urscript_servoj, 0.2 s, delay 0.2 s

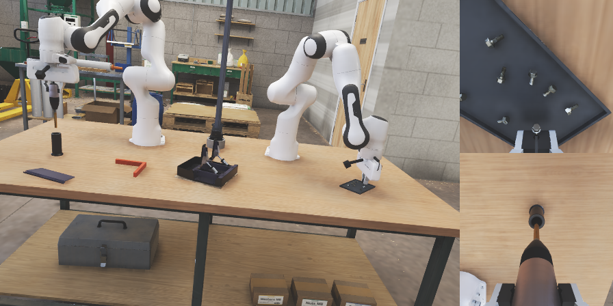R joints -1 -19 -43 141 -16 54 -32, 373 -677 285, 0 0 -100, -1 -100 0, 37. L joints -11 27 -27 142 42 18 12, 379 681 27, 0 0 -100, -100 4 0, 2. Camera 1781 46 527, -95 2 -30, -1 99 10
servoj([-0.0217, -0.3364, -0.7529, 2.4644, -0.2748, 0.9482, -0.5663]) # right
rq_move(137) # right
servoj([-0.1983, 0.4782, -0.4631, 2.4713, 0.7319, 0.3092, 0.2113]) # left
rq_move(248) # left

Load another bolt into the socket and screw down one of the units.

servoj([-0.0218, -0.3380, -0.7522, 2.4626, -0.2746, 0.9516, -0.5669]) # right
rq_move(168) # right
servoj([-0.1769, 0.4567, -0.4911, 2.4804, 0.7044, 0.3243, 0.2323]) # left
rq_move(242) # left
